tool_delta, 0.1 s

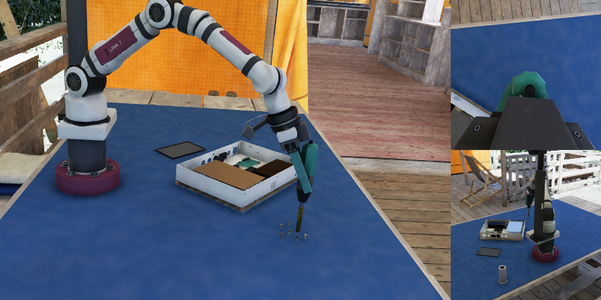R 211 409 916, 43 90 -9, -18 -1 -98, 34. Camera 557, 3 35 94, 100 -8 0

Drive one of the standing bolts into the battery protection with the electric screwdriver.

R499499502500500500466
